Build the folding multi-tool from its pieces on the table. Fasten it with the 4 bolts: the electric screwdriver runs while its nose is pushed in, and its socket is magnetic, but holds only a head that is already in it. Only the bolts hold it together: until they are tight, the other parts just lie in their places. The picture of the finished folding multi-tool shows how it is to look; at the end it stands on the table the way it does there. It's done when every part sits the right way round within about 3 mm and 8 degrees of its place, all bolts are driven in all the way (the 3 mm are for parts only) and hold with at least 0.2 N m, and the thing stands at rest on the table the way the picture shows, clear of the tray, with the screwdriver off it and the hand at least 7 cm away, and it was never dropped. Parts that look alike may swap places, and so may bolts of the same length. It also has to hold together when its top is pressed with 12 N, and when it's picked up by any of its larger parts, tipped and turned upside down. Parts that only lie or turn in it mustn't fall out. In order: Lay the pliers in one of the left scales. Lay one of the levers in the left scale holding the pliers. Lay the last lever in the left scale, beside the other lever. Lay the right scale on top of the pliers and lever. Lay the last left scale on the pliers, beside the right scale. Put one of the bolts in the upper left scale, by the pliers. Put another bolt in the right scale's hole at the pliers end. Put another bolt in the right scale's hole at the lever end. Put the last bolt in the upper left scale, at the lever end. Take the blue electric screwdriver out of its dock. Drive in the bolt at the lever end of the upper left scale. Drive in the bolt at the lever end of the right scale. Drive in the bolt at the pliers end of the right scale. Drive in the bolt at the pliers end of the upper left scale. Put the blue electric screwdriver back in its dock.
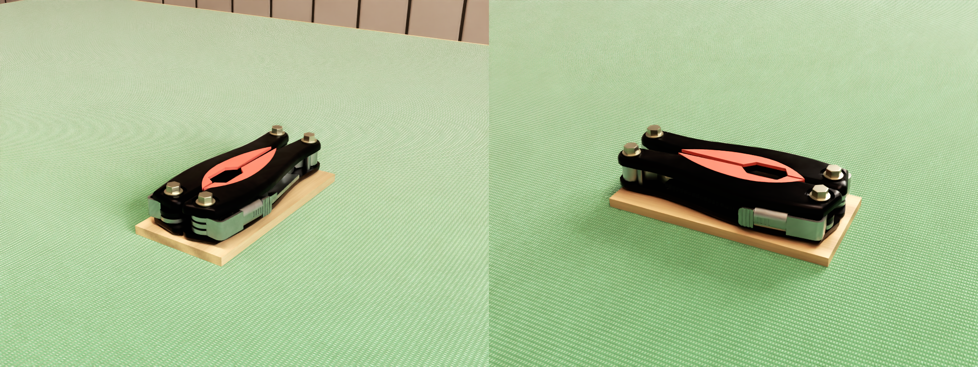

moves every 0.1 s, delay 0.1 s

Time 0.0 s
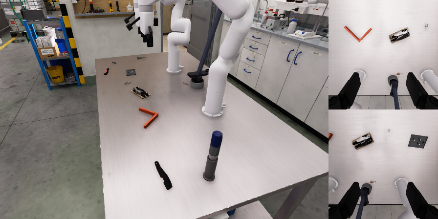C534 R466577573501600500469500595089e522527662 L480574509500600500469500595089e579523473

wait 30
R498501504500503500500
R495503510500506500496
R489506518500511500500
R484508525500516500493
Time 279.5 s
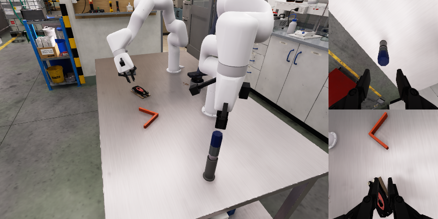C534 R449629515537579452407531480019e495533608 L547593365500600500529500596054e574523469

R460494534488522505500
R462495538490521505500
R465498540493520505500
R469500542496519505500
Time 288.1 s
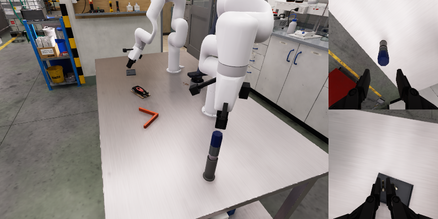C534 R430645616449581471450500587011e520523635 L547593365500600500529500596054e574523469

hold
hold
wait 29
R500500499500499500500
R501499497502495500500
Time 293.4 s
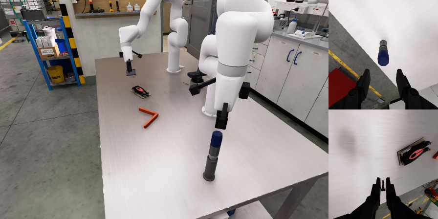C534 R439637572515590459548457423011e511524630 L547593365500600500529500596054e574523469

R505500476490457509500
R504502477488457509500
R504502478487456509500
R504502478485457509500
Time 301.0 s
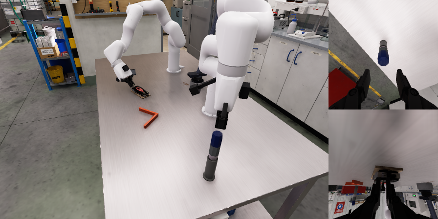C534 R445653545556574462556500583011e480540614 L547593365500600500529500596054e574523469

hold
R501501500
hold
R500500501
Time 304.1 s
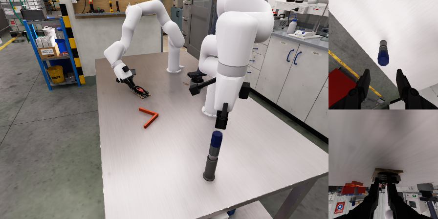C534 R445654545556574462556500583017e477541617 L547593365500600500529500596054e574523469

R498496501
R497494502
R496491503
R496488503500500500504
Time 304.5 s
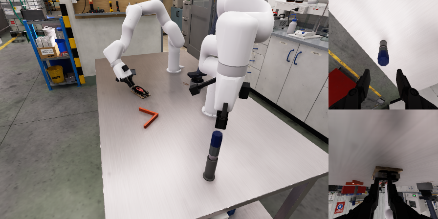C534 R444652545556574462556500583017e478541617 L547593365500600500529500596054e574523469

R494484504
R494481505
R493480505
R494481504
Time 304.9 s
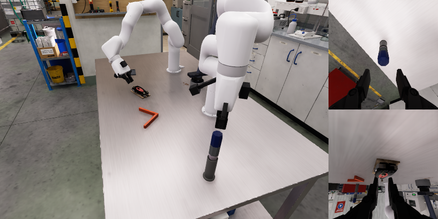C534 R442645547556574462556501583021e480538619 L547593365500600500529500596054e574523469

R495486504
R496491502
R499497501500500500503
R500499500500500500500
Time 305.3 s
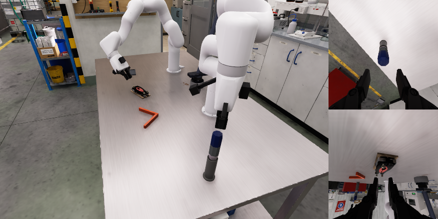C534 R440640548556574462556500583021e482537621 L547593365500600500529500596054e574523469

hold
R500500500500500500494
hold
hold
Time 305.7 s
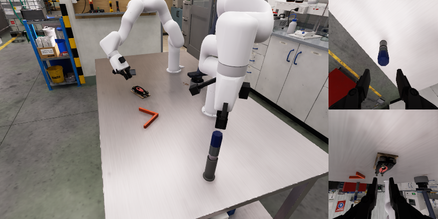C534 R440639548556574462556501583024e482537621 L547593365500600500529500596054e574523469

hold
hold
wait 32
R500499504501502500500
R499497510502505501500
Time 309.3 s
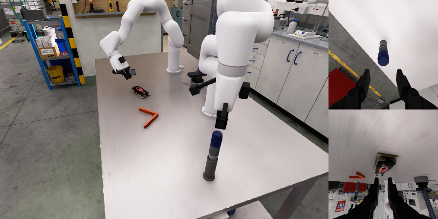C534 R440639548556574462556501583018e482537621 L547593365500600500529500596054e574523469

R496496520502510502500
R495495528503515503500
R493496538504521503500
R492495546503525503500
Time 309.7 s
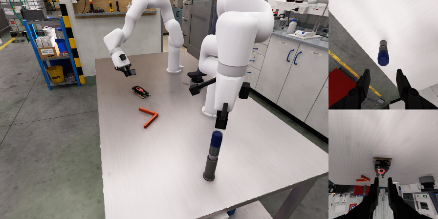C534 R439637558546577456570499571018e489532624 L547593365500600500529500596054e574523469

R490500553503528503500
R492503553502528503500
R494505552501528502500
R494505552499528502500
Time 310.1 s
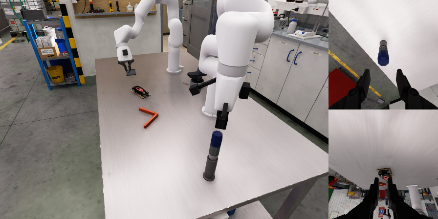C534 R435638581522580445593500537018e504525631 L548593365500600500529500596054e574523469

R494506549498527502500
R493509545497525501500
R492510542496524500500
R493511542495524500500
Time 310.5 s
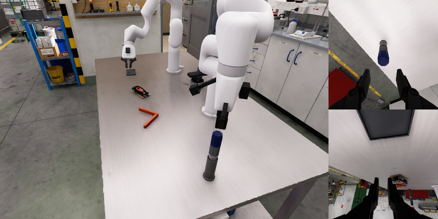C534 R431641602496578438600503497018e513523635 L547593365500600500529500596054e574523469

R494514542494523501500
R494517541494521501500
R494517533495517500500
R495516524496512500500
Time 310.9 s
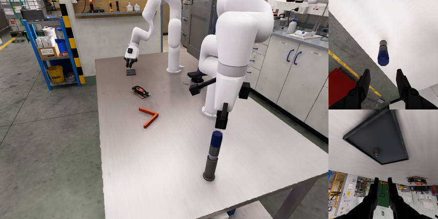C534 R428647620475573436593501464018e510524637 L547593365500600500529500596054e574523469

R497514513498506500500
R499513507499503500500
R499509500
R499506500
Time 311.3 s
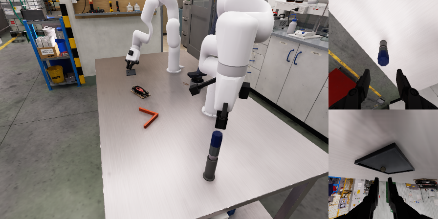C534 R428653625470570436590500457018e503525639 L547593365500600500529500596054e574523469

R498503499
hold
hold
hold
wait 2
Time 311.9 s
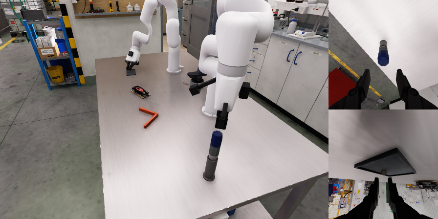C534 R427654625469571436590500457018e501526639 L547593365500600500529500596054e574523469

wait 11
R500501500
R500503500
R501506500
R501507500
R501506500
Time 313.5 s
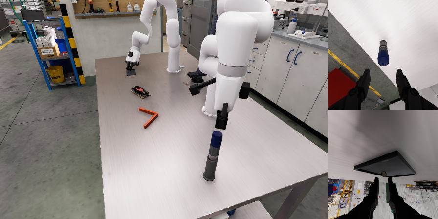C534 R427656625469571436590500457018e500526640 L547593365500600500529500596054e574523469

R500504500
R500503500
hold
hold
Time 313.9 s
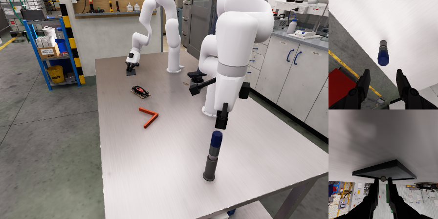C534 R427658625469571436590500457018e498527640 L547593365500600500529500596054e574523469

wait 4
R500500500500500500482
hold
hold
hold
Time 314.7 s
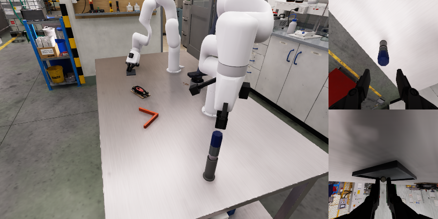C534 R427658625469571436590500457011e498527640 L547593365500600500529500596054e574523469

hold
hold
R500501500
hold
hold
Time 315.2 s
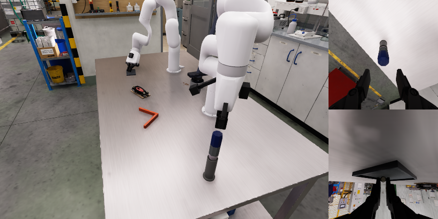C534 R427658625469571436590500457011e497527640 L547593365500600500529500596054e574523469

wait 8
R500499500
R501497500
R500490500
R499484501
R498479501
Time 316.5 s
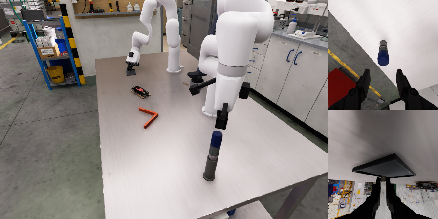C534 R427655625469571436590500457011e500526640 L547593365500600500529500596054e574523469

R500477500
R500480500
R501488500
R501495500
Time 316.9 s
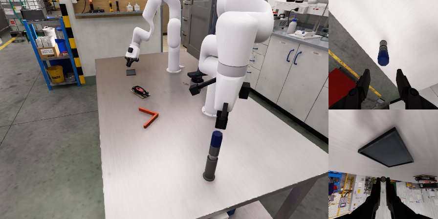C534 R427646625469571436590500457011e509524639 L547593365500600500529500596054e574523469

hold
hold
hold
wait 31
R500499497499502498500
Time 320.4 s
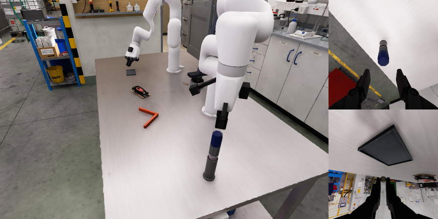C534 R427646625469571436590500457011e510524638 L547593365500600500529500596054e574523469

R500497493498504494500
R500496486497507489500
R500495481496511485500
R501494475495515480500
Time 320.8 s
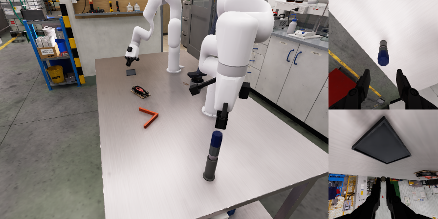C534 R427645622472571436587491451011e511524638 L547593365500600500529500596054e574523469

R501492473495517477500
R502492472495517477500
R503493474495518478500
R504494472496519477500
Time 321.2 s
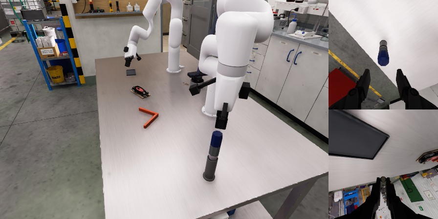C534 R428642611480574436565461435011e514523636 L547593365500600500529500596054e574523469

R504493470497519476500
R507494468497520476500
R508495468498521476500
R509496468499521477500
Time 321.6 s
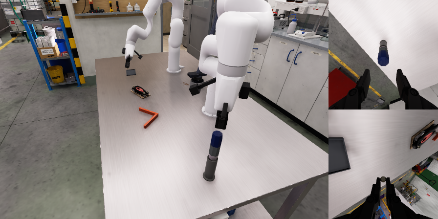C534 R430639598488576437526441424011e516523634 L547593365500600500529500596054e574523469

R508496467500521477500
R509498468500522477500
R510499469501522477500
R512501470501522478500
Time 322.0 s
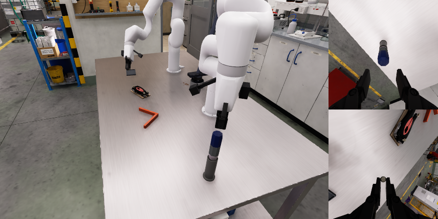C534 R435638582497579439473440424011e516523632 L547593365500600500529500596054e574523469

R513502471502522479500
R515502470502523478500
R516500470503523479500
R517502471504522480500
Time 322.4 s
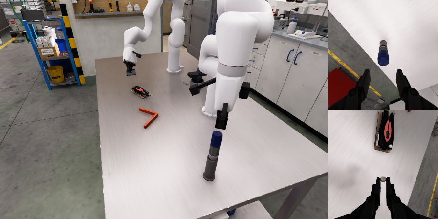C534 R440638571502581441437455436011e515523631 L547593365500600500529500596054e574523469

R518504471504522480500
R518505473504521481500
R516505476503519484500
R513507481503517487500
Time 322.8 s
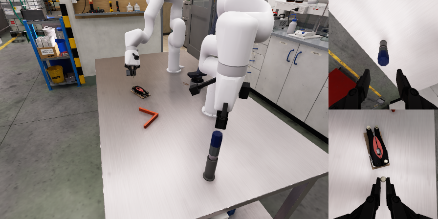C534 R449640557509583445408485464011e513524628 L547593365500600500529500596054e574523469

R511510486503513489500
R508511490501509493500
R505510494501505497500
R502509499
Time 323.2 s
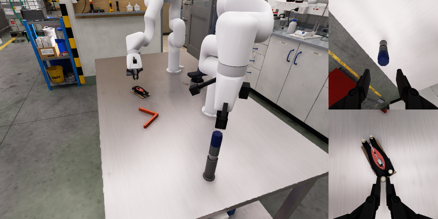C534 R453643551511583445402499479011e510524626 L547593365500600500529500596054e574523469

R500506500
hold
R499500500500500500500
R500500500
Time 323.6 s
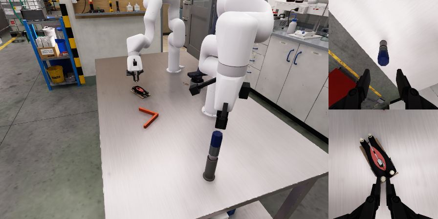C534 R453646551511583446402500481011e508525625 L547593365500600500529500596054e574523469

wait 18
R500503500
R500506499
R500507499
R500506499
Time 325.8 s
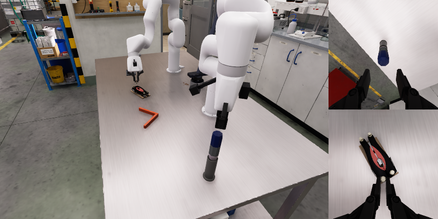C534 R453647551511583446402500481011e507525624 L547593365500600500529500596054e574523469

R500505500
R500505499
R500505499
R500504500
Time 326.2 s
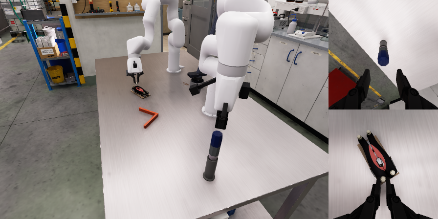C534 R453650551511583446402500481011e505526624 L547593365500600500529500596054e574523469

R500502500
hold
hold
hold
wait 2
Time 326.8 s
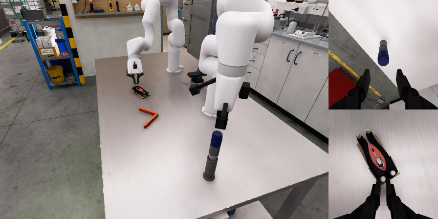C534 R453651551511583446402500481011e504526623 L547593365500600500529500596054e574523469

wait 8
R500501500
R500502500
R500502501
hold
R499501500
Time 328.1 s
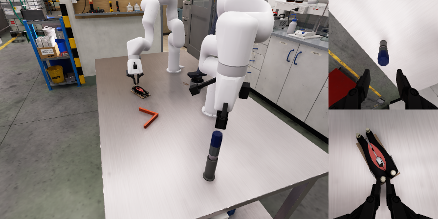C534 R453652551511583446402500481011e503526623 L547593365500600500529500596054e574523469

hold
R500501499
hold
R501501499
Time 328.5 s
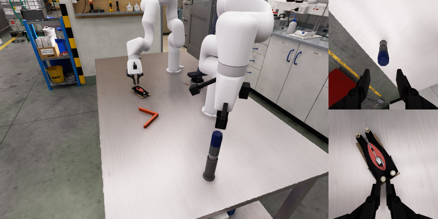C534 R453652551511583446402500481011e503527623 L547593365500600500529500596054e574523469

hold
R501501501
hold
hold
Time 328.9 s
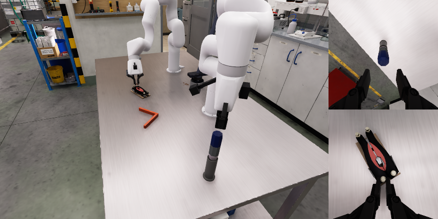C534 R453652551511583446402500481011e502527623 L547593365500600500529500596054e574523469

hold
R500501500
hold
hold
hold
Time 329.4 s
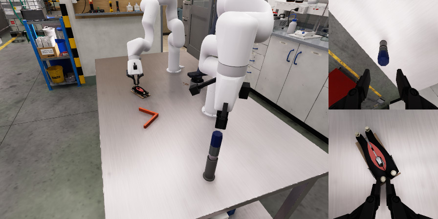C534 R453653551511583446402500481011e502527623 L547593365500600500529500596054e574523469

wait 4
R500501500
hold
R500502500
hold
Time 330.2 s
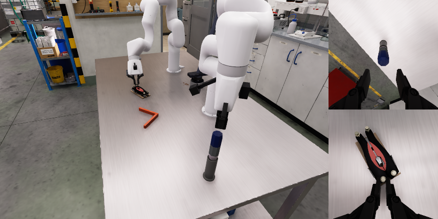C534 R453653551511583446402500481011e502527622 L547593365500600500529500596054e574523469

hold
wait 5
R500499500500500500514
R500499500500500500506
hold
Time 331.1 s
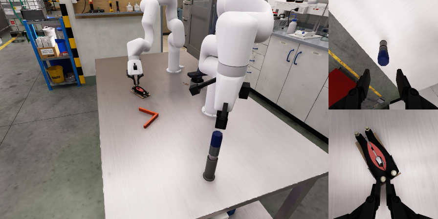C534 R453653551511583446402500481011e502527622 L547593365500600500529500596054e574523469

hold
hold
R499499501
R499498502
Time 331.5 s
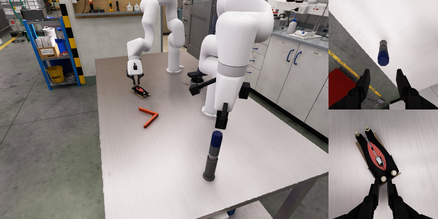C534 R453653551511583446402500481017e502527622 L547593365500600500529500596054e574523469

R499496503
R500494503
R499490503
R500487504500500499504
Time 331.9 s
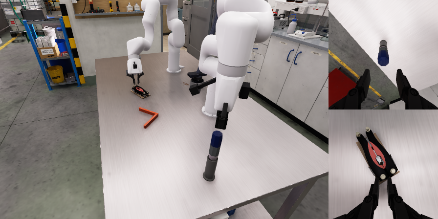C534 R453651552510583446402500481017e504526623 L547593365500600500529500596054e574523469

R499483506
R498481508500500500500
R498479507
R499480505
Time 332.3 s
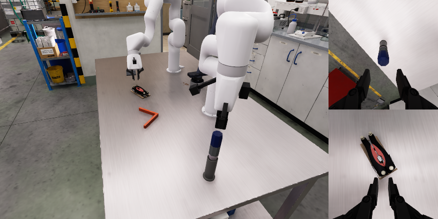C534 R452643555510583446402500481021e511524626 L547593365500600500529500596054e574523469

R500486503
R499492502
R499496501
R499498500500500500503
